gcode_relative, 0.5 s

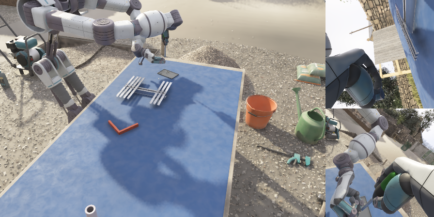R 740 189 319, -9 16 -98, -47 86 18, 21, tips 22 35 153, 34 77 155, 9 77 154. L 744 191 163, 95 26 -17, -30 91 -28, 0, tips 24 -50 133, 28 -65 135, 9 -54 84. Base. Camera 1231 -1426 968, -24 77 -59, 95 31 2

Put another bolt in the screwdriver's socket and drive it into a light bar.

T1 G91 G1 X0.0 Y0.0 Z0.0 A0.0 B0.0 C0.0 S6.7
T2 G91 G1 X-0.6 Y0.3 Z0.1
